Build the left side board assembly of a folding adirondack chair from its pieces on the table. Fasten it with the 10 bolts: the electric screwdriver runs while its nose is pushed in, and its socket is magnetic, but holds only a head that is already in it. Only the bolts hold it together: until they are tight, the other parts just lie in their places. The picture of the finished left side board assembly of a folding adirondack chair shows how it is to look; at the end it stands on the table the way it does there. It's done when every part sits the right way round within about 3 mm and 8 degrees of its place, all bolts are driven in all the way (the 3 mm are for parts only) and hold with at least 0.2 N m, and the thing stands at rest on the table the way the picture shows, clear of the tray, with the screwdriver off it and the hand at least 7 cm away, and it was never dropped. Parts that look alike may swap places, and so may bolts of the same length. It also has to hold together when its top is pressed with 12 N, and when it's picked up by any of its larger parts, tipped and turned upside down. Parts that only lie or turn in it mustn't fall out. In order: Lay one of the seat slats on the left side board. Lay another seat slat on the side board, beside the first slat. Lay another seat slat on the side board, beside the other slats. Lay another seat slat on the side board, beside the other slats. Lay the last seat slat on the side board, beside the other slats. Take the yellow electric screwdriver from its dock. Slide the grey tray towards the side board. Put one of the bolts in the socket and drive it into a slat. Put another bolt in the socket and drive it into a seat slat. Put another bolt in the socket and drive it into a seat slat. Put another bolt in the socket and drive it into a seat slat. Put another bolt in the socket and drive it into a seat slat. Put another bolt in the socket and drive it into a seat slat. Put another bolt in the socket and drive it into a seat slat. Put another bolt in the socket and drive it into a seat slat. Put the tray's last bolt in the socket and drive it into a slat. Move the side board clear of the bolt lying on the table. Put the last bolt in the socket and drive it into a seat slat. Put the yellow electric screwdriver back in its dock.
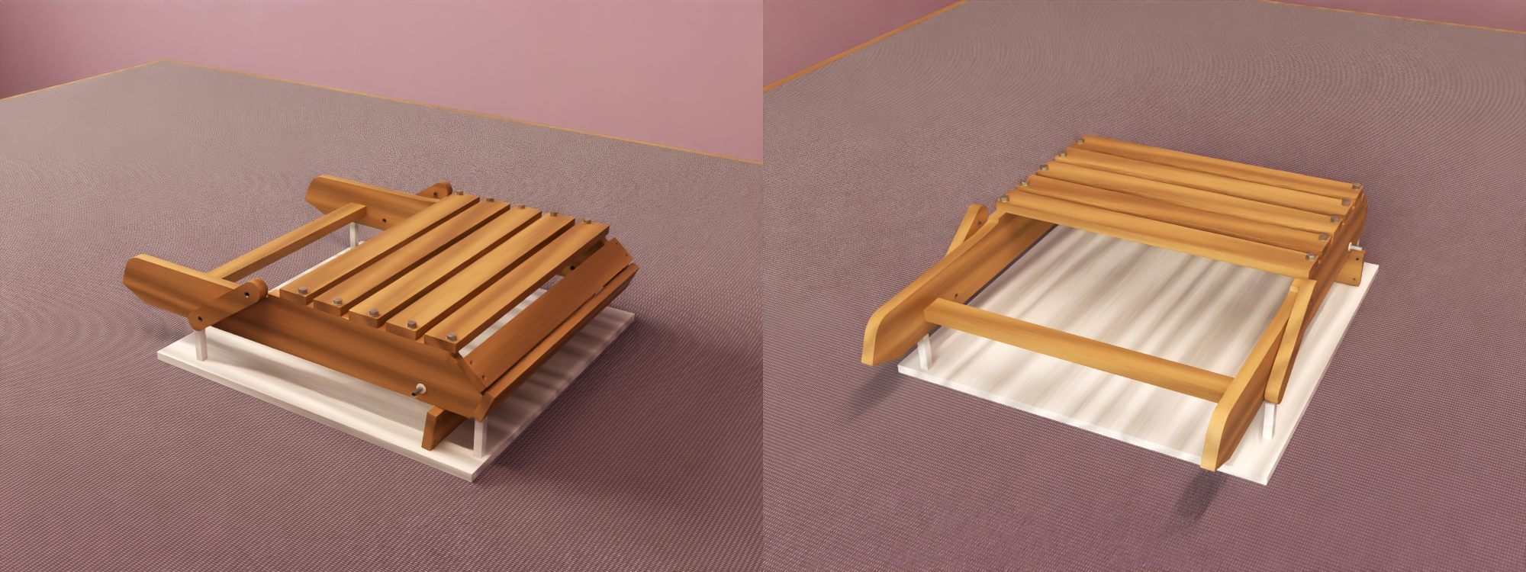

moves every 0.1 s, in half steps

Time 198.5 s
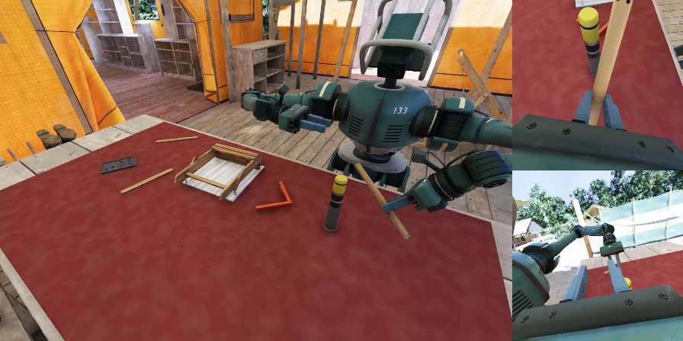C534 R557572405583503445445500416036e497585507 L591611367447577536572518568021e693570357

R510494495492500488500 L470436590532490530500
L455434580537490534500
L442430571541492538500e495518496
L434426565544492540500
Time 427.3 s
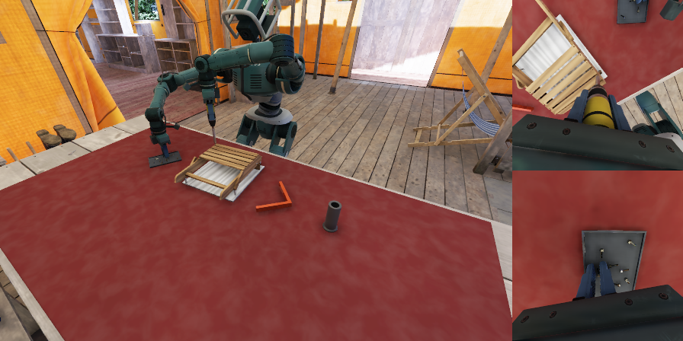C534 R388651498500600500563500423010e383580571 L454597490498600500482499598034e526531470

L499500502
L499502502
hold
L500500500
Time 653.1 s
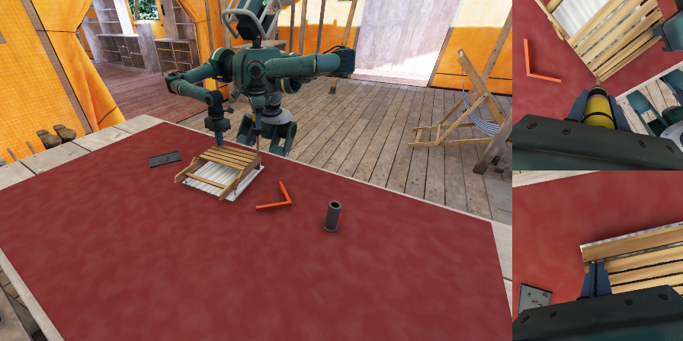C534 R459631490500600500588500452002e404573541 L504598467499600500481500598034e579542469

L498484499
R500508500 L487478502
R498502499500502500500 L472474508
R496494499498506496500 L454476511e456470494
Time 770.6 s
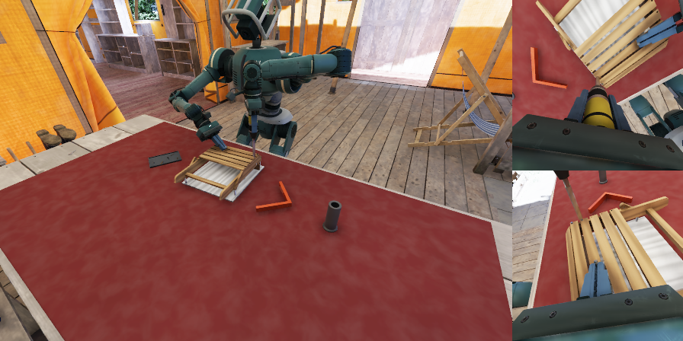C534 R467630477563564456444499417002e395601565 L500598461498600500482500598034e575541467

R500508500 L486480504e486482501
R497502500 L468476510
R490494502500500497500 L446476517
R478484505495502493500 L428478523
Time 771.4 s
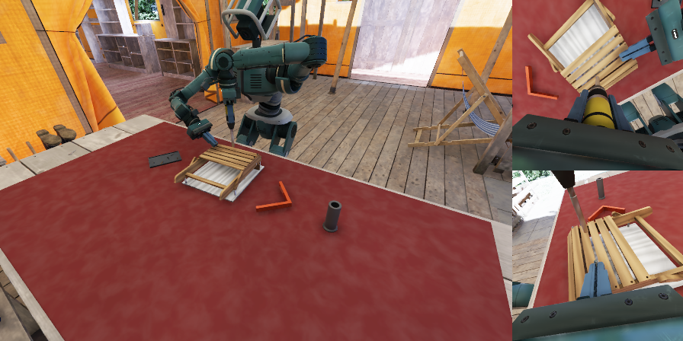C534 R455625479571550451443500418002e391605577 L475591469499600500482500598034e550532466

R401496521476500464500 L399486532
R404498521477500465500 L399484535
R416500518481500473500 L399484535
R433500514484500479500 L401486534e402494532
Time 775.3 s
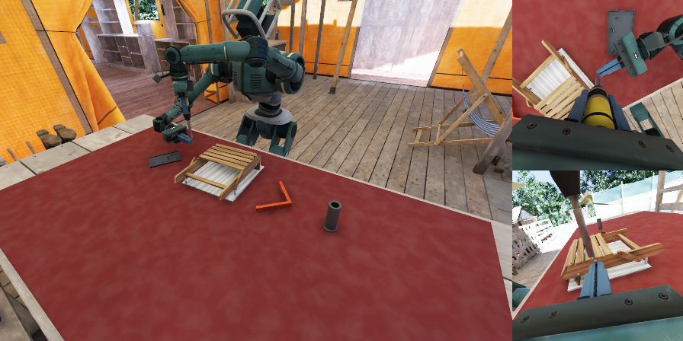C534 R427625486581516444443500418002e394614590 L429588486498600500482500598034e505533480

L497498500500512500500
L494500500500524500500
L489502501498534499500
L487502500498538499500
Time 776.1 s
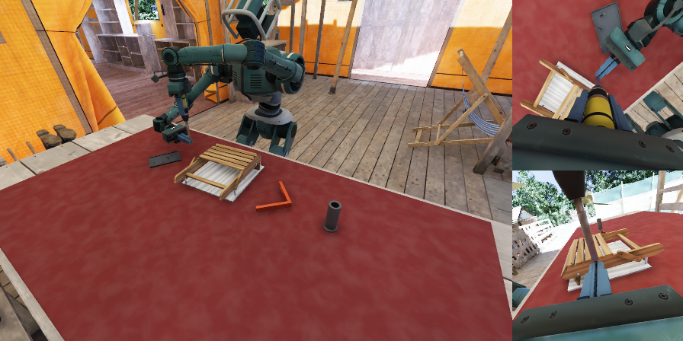C534 R427625486581516444443500418002e394614590 L427589486499600499510501599034e502536481

L500502500
hold
L500500500
L498500499
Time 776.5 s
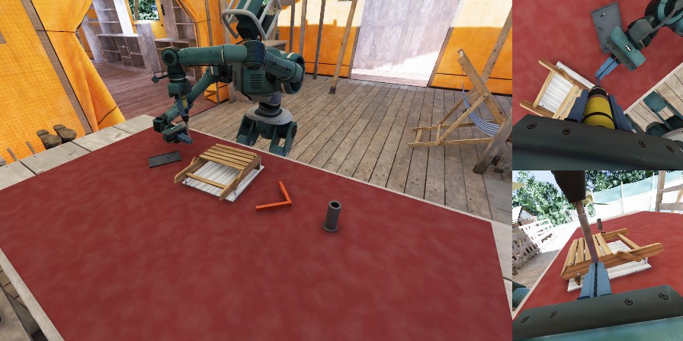C534 R427625486581516444443500418002e394614590 L427590486499600499510501600034e502536481

L501500498500506500500
L501498498500514500500
L503498500500518500500
L502498501500516500500
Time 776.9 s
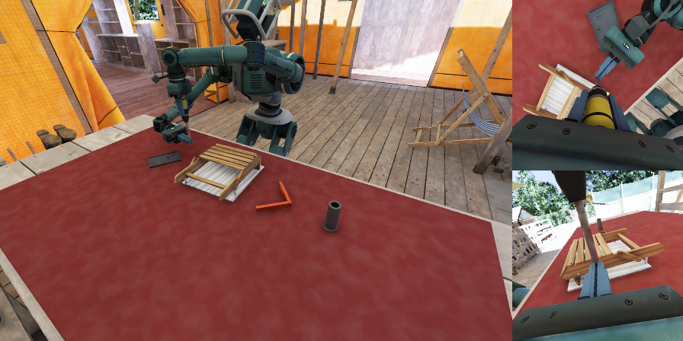C534 R427625486581516444443500418002e394614590 L427590486499600500518500598034e502536481

L500498503498516499500
L499500502498516499500
L497500500500518500500
hold
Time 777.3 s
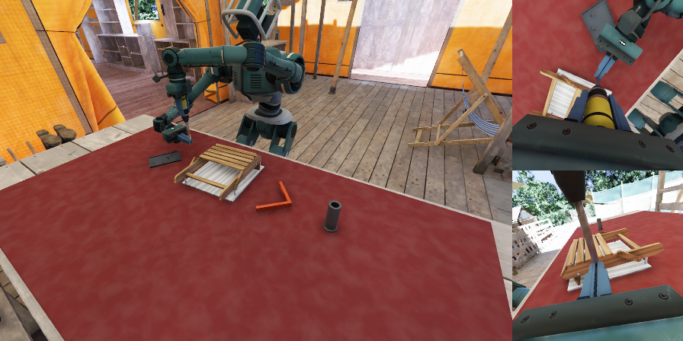C534 R427625486581516443443500418002e394614590 L427590486499600500529500596034e502537481

L500498497500482500500
L501500498500460500500
L501500498499480502500
L500498500497514500500
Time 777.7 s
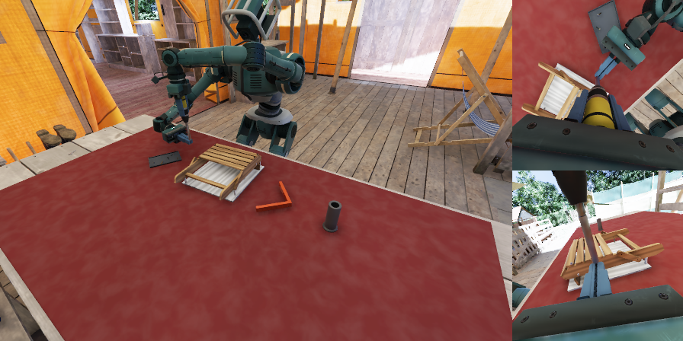C534 R427625486581516443443500418002e394614590 L427590486499600500516500599034e502537481

L500496500
L500496500500504500500
hold
hold
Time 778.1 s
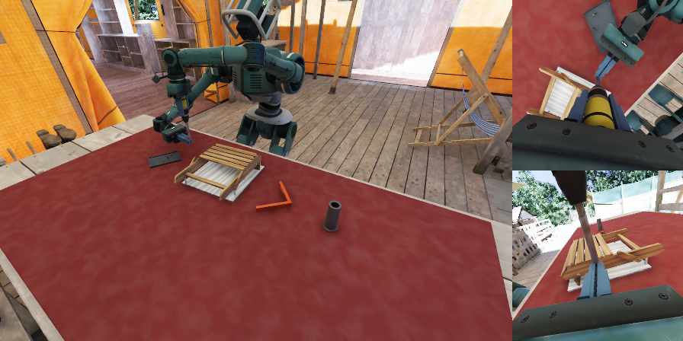C534 R427625486581516443443500418002e394614590 L427590486499600500522500597034e502537481

hold
hold
hold
hold
hold
L500496500
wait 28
R500502500502500501515
R500502500502500501508
hold
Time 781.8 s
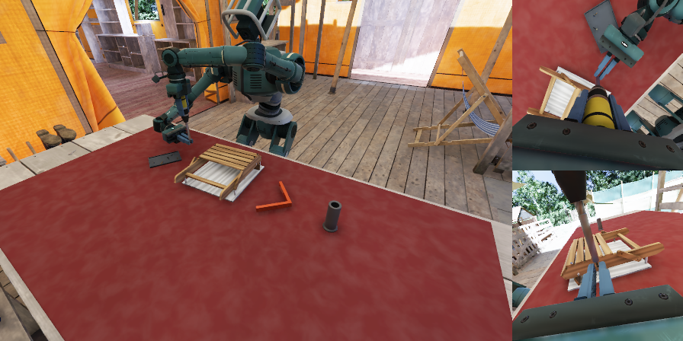C534 R427625486581516444443500418010e394614590 L427590485499600500522500597034e502537481

R500498500
hold
hold
R499500502
R495500503
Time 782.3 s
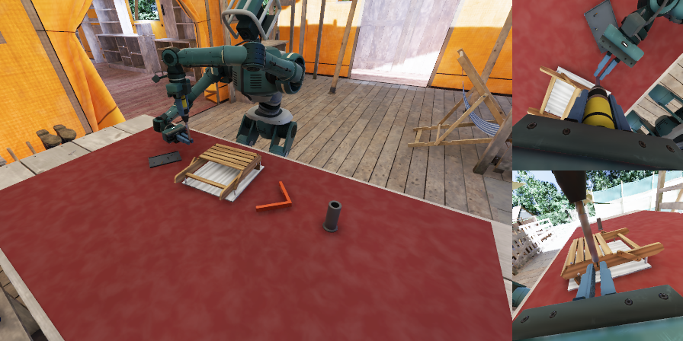C534 R427625486581516444443500418010e394614590 L427590485499600500522500597034e502537481

R486504507505500504500 L504498501500496500500
R477510509514500512500 L513500500500492500500e514488496
R467516508526502522500 L530500499500486500500
R459524508540504534500 L547502498500478500500
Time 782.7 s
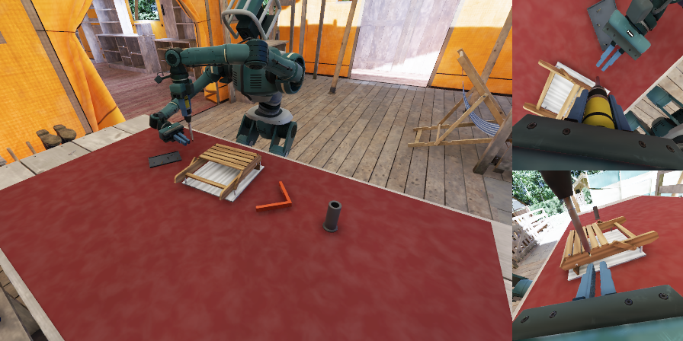C534 R422627488578532446442505419010e391610591 L431590485499600500515500599034e505535479

R451530505551508546500 L564504496500470500500
R446532504555512552500 L576506497502462501500
R442530503557514554500 L578508495502462501500
R442528506556516555500 L564512496500468500500
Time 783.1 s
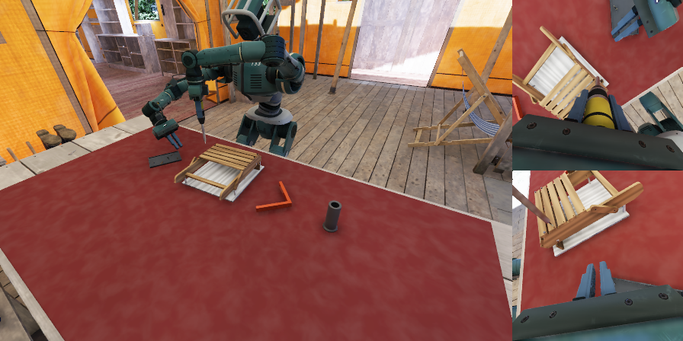C534 R410634489554575463432513428010e384595585 L446592484498600500490500599034e519532473

R440526506553518555500 L543514499500478500500
R438524508550520558500 L526514501501488498500
R443524509547520556500 L511510499
R451526508538518551500 L503506500500498500500
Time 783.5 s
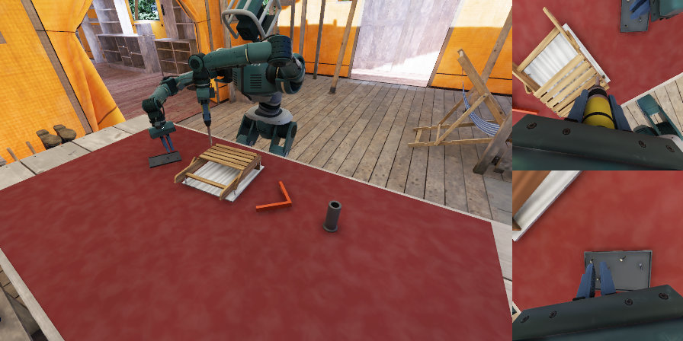C534 R398639491515598490418507443010e384585572 L450595484498600500482499598034e524531470

R464530506527514539500 L500504500
R476532503516508524500
R487530502508504512500
R497524503
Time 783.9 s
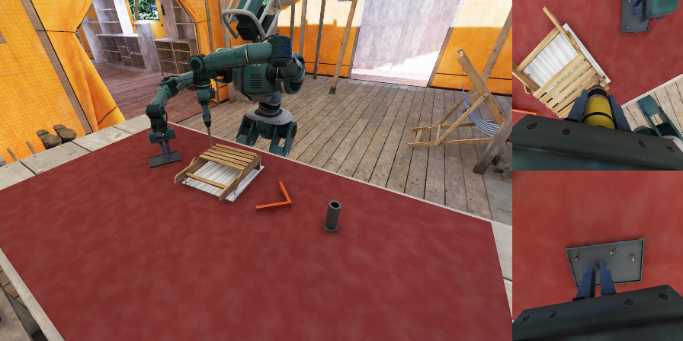C534 R393645491499600500415499448010e387584566 L450596484498600500481500598034e524532470

R502516501
hold
hold
hold
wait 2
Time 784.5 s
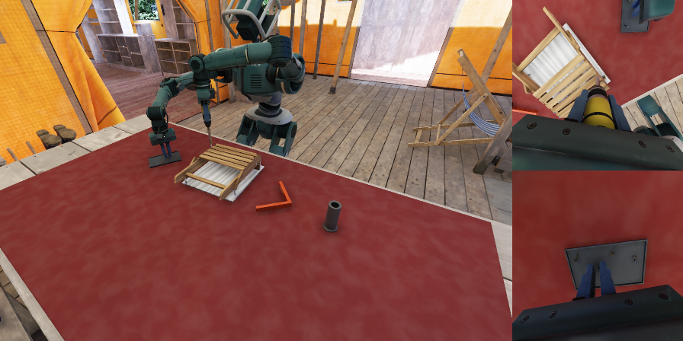C534 R394647491499600500415499447010e387585565 L450596484498600500481500598034e524532470

hold
hold
hold
hold
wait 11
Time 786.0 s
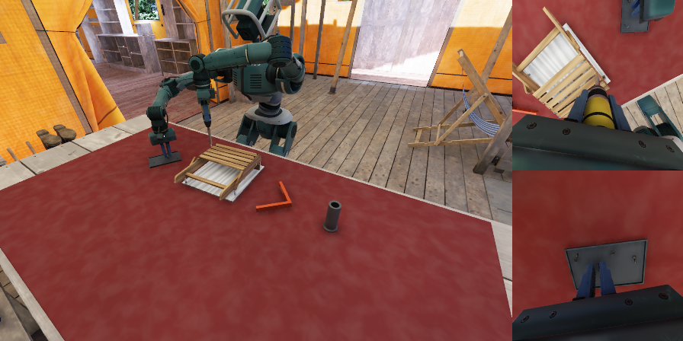C534 R394647491499600500415499447010e387585565 L450596484498600500481500598034e524532470

hold
hold
hold
hold
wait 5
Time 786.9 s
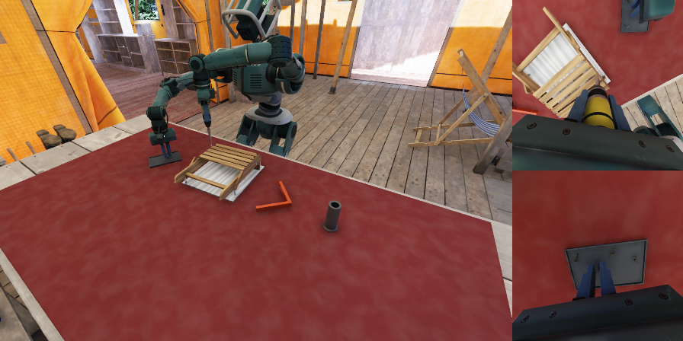C534 R394647491499600500415499447010e387585565 L450596484498600500481500598034e524532470

hold
hold
hold
hold
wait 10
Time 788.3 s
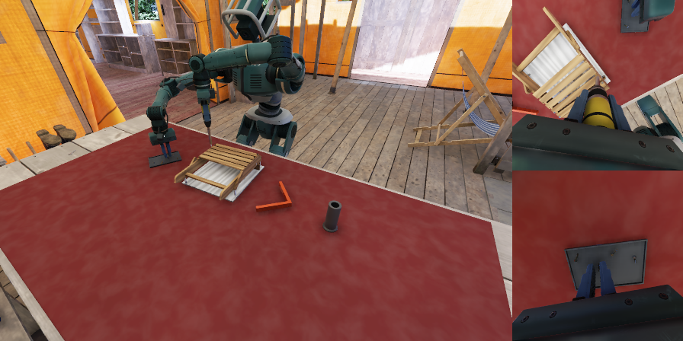C534 R394647491499600500415499447010e387585565 L450596484498600500481500598034e524532470

hold
hold
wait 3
R500504500 L500500500
R500510497500498500500 L500504500
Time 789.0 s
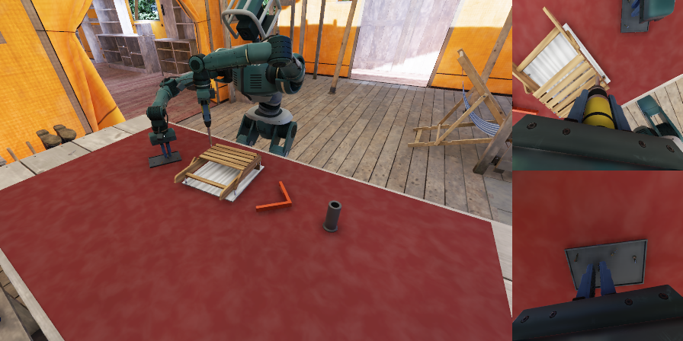C534 R394647491499600500415499447010e387585565 L450596484498600500481500598034e524532470

R500516497500496500500 L500506500
R500516500500496500500 L500504500
R499514502 L500502500
R499512502 L500502503
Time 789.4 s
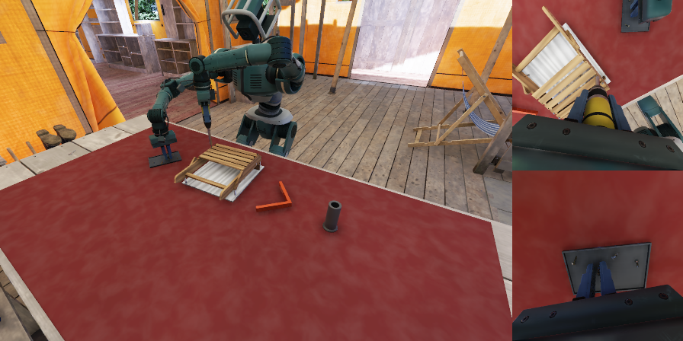C534 R394650491499600500416499446010e388586565 L450597484498600500481500598034e524532470

R502510501
R502506501 L500500500
L502498501
hold
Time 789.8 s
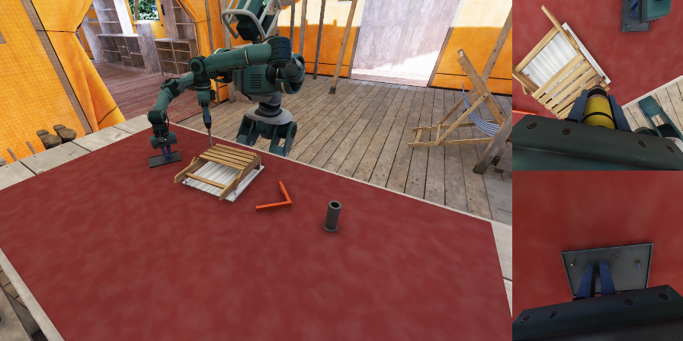C534 R394651491499600500416499446010e388586565 L450597484498600500481500598034e524532470

L499498502
hold
L497500497
L498500496
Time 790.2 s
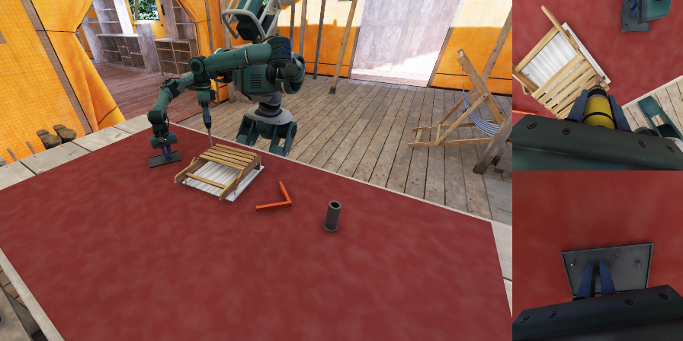C534 R394651491499600500416499446010e388586565 L450597484498600500481500598034e524532470

L501500496
L504498498
L502498501
hold
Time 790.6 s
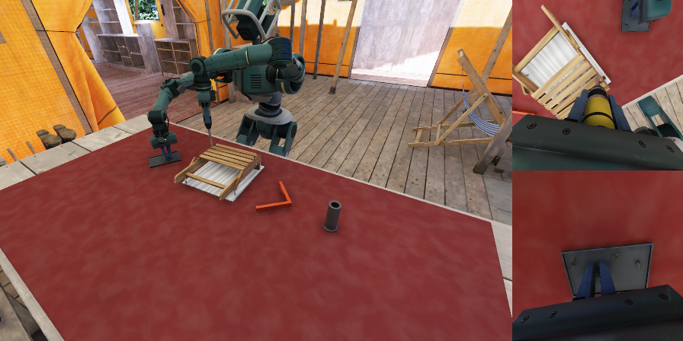C534 R394651491499600500416499446010e388586565 L451598484498600500481499598034e524533470

hold
L500500500
hold
hold
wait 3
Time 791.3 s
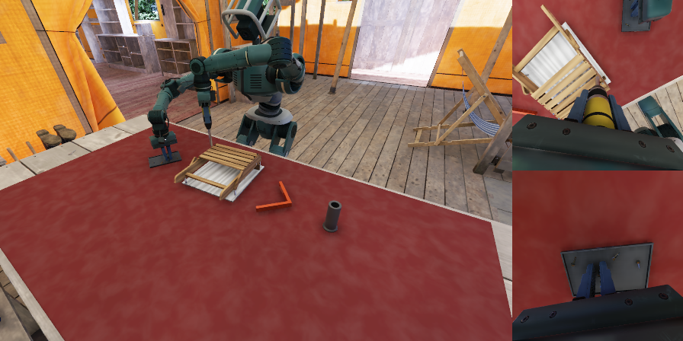C534 R394651491499600500416499446010e388586565 L451598484498600500481500598034e524533470

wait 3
R500504500500500500497
hold
R502502501 L499502502
R502502501500500500505 L499504502
L500508500
R497502500500500500505 L500508500
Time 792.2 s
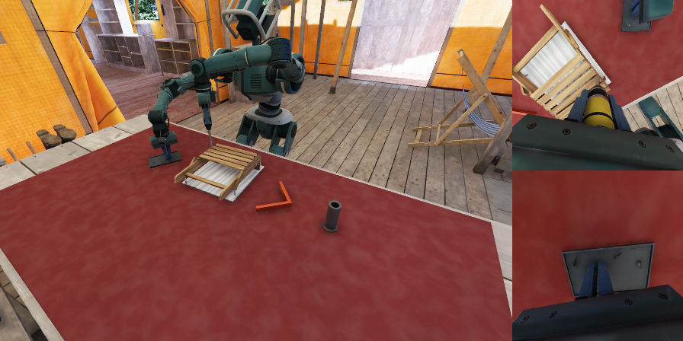C534 R394651491499600500416500445005e388586565 L450599484498600500481500598034e524533470

R497502500500500500505 L500508500
R498502499500500500505 L500510500
L500512500
hold
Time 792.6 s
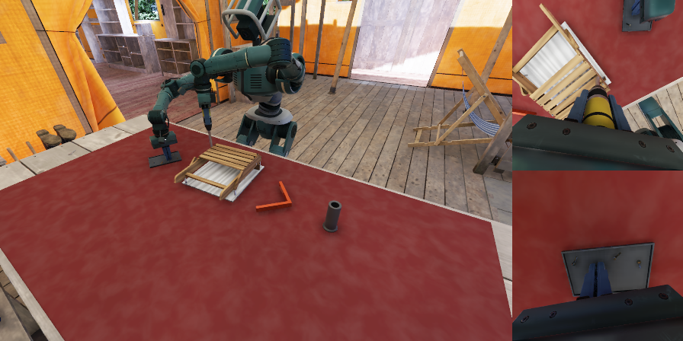C534 R394651491500600500416500445002e388586565 L450600484498600500481500598034e524533470

R498502499500500500505 L500510500
L500510500
hold
hold
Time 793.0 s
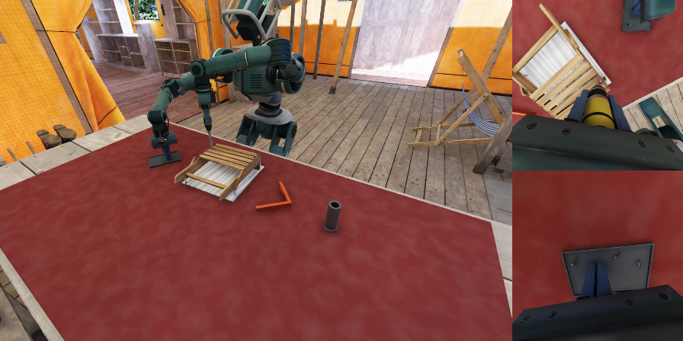C534 R394651491500600500416500445002e388586565 L450600484498600500481500598034e524534470

hold
hold
hold
hold
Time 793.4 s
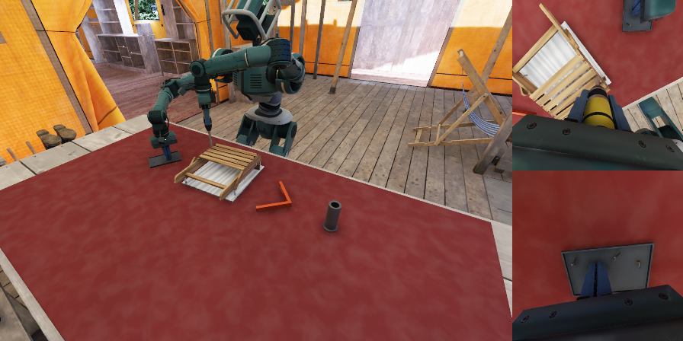C534 R394651491500600500416500445002e388586565 L450600484498600500481500598034e524534470

hold
hold
hold
hold
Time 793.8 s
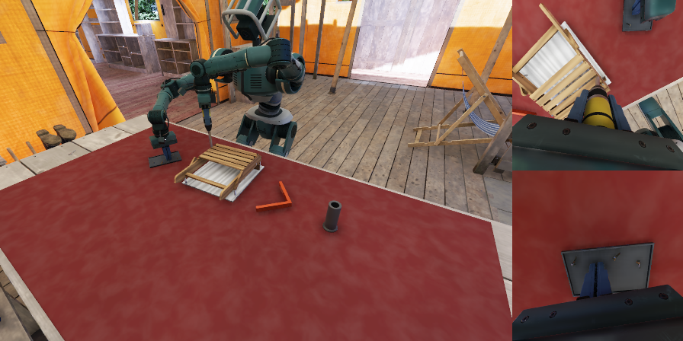C534 R394651491500600500416500445002e388586565 L450600484498600500481500598034e524534470

hold
hold
hold
hold
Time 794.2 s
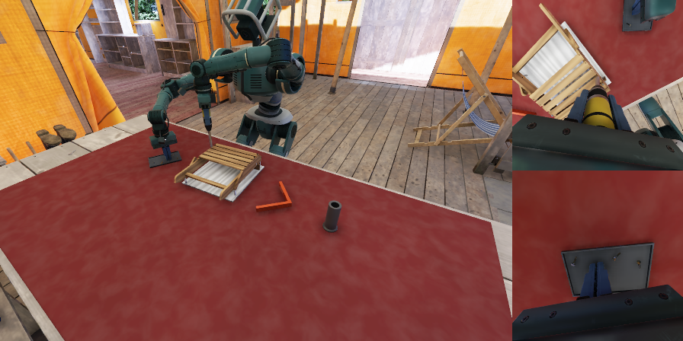C534 R394651491500600500416500445002e388586565 L450600484498600500481500598034e524534470

hold
hold
hold
hold
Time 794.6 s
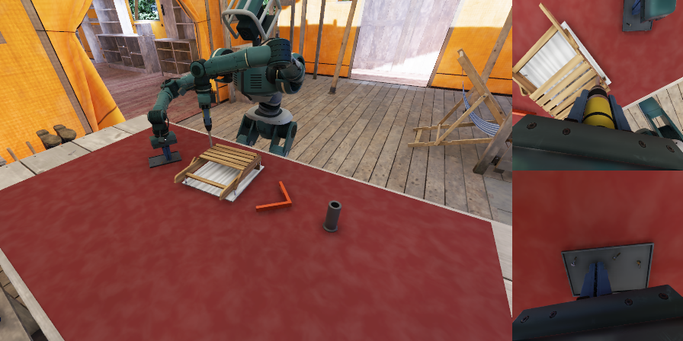C534 R394651491500600500416500445002e388586565 L450600484498600500481500598034e524534470

hold
hold
hold
R500498500
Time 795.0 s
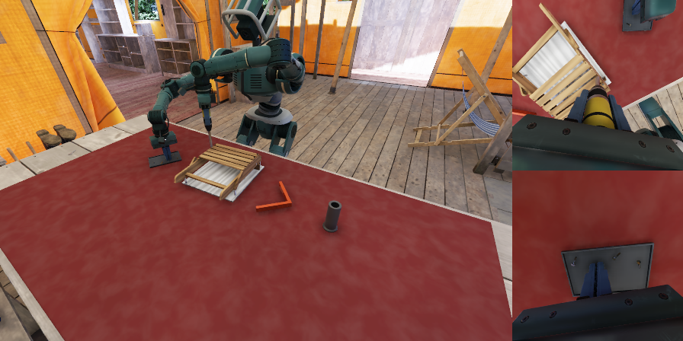C534 R394651491500600500416500445002e388586565 L450600484498600500481500598034e524534470

R500492500 L500508500
R500482500500502500500
R503470497498506499500
R507462495497514495500 L500508500
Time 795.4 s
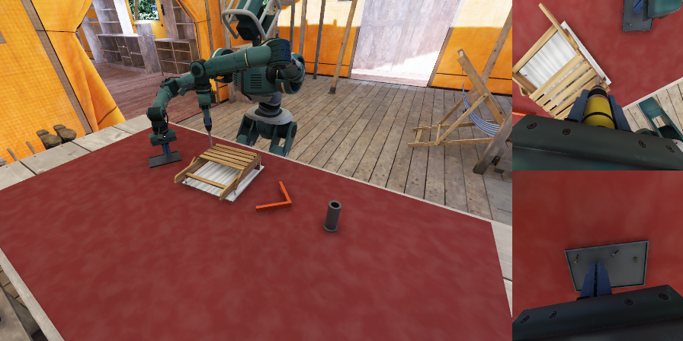C534 R394646491500600499415500448002e387585565 L450600484498600500481500598034e524534469

R516462490495526488500 L502510501
R527468486493542484500
R537474481492558475500
R542480481492568469500 L500508500
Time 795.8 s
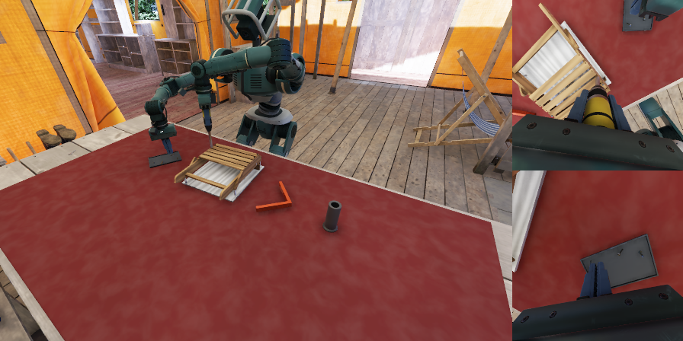C534 R400640488513599492403511479002e386584567 L450601484498600500481500598034e524534469

R544484479494570466500
R545486478499570465500 L502510501
R545484478503566463500 L502510501
R545484478505566460500 L500510500
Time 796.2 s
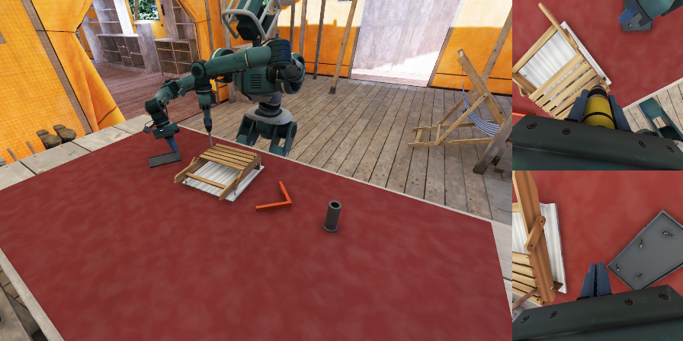C534 R410636483530593480410535526002e387588569 L451601484498600500481500598034e524534469

R545482478508568457500 L500510500
R545482478509566455500
R545484478513562454500 L500510500
R545484478517560452500
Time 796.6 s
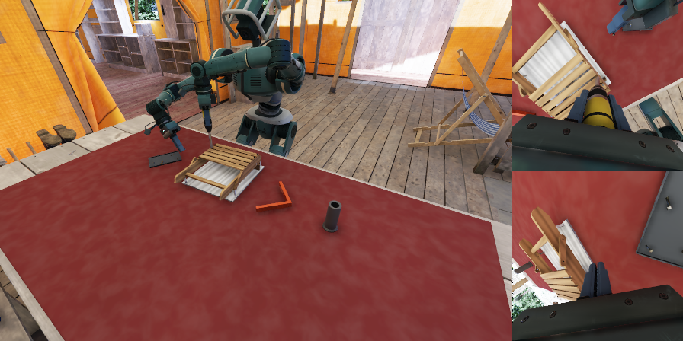C534 R419632478547582468447555565002e388593570 L450601484498600500481500598034e524534469

R545482478520558449500
R545480478521556447500
R544480479525552445500
R541480480528550445500
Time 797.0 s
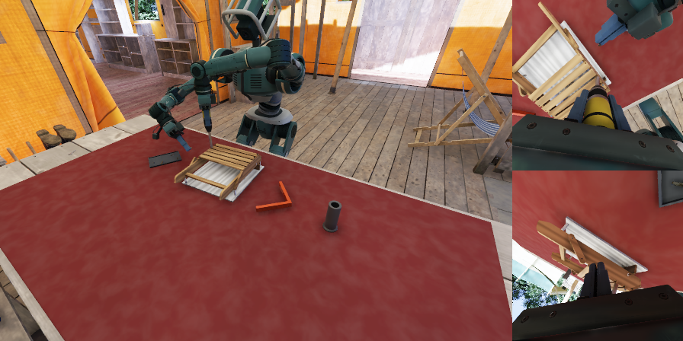C534 R428628473562567459499553585002e389598571 L450601484498600500481500598034e524534469

R541480480529546444500
R542480481531544442500
R544482479533540439500
R541484480532534443500
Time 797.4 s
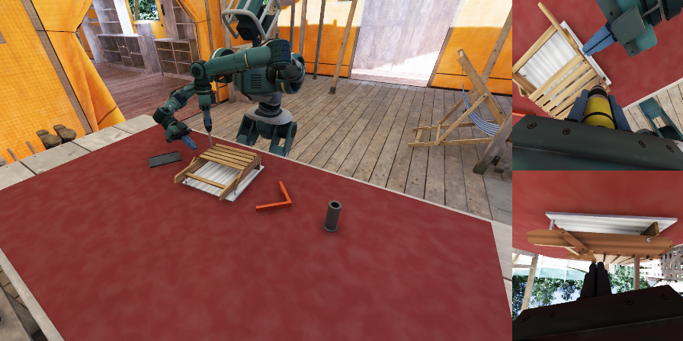C534 R437624469573548451543523587002e392603571 L450601484498600500481500598034e524534469

R540494481527524452500
R538504480521518466500
R535516480514510478500
R530522483506506490500
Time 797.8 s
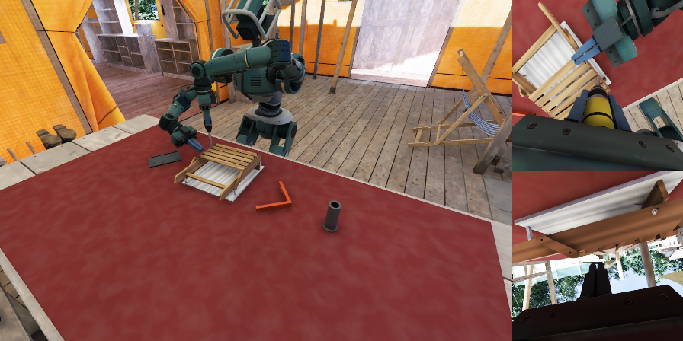C534 R444625465577538449555500583002e397607569 L450601484498600500481500598034e524534469

R520526488
R509522492
R503520497
R500516497
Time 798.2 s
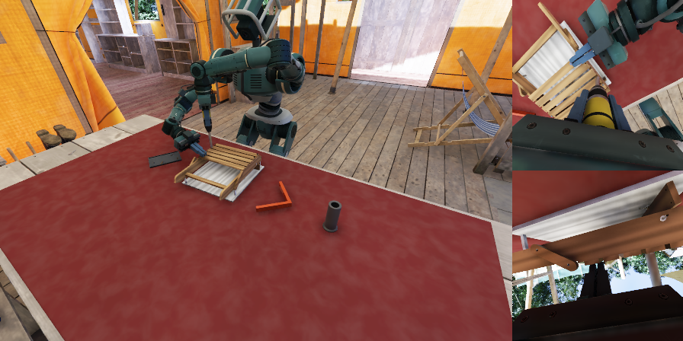C534 R446629463577537448556500583002e399609567 L450601484498600500481500598034e524534469

R500512500
R500514500
hold
hold
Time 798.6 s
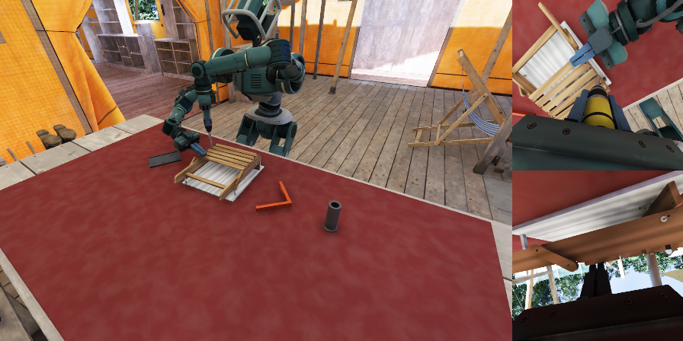C534 R446629463577537448556500583002e399610568 L450601484498600500481500598034e524534469

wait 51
L500508500
L500502500
L500496500
L500496500
L500494500
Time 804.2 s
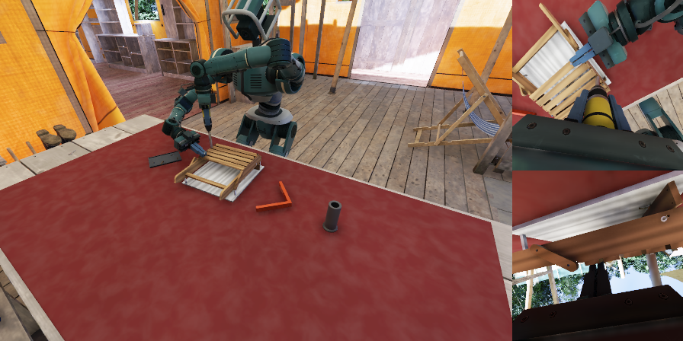C534 R446629463577536448556500583002e399610568 L450600484498600500481500598034e524534469

L500488500
L500484500
L500484500
R500512500 L497482497
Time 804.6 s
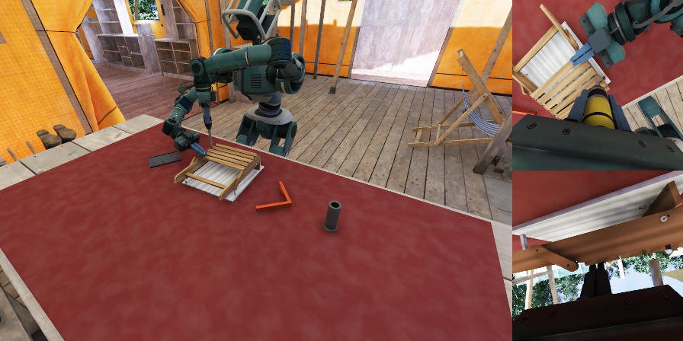C534 R446629463577537448556500583002e399610568 L451598485498600500481500598034e524533470

R498508499 L490478499
R497502500502500501500 L482472500e484484513
R492492506500500500500 L469470503
R483484517498500496500 L459470502
